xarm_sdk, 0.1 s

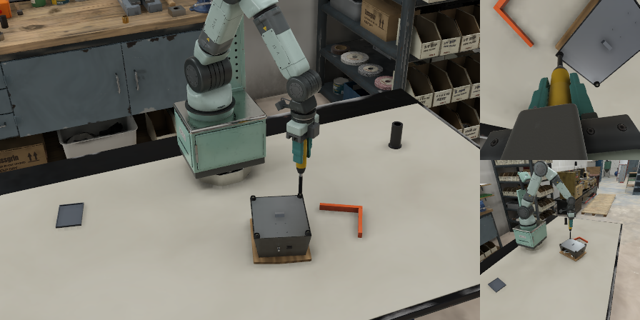R 359 129 236, 0 0 -100, 53 -85 0, 30. Camera 1723 -533 1198, -79 28 -54, 35 94 -3
arm.set_servo_cartesian([359.5, 128.8, 236.3, -179.9, 0.3, 31.7])
arm.set_gripper_position(272)

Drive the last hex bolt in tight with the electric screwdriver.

arm.set_servo_cartesian([360.1, 129.3, 236.4, -179.9, 0.3, 39.9])
arm.set_gripper_position(3)
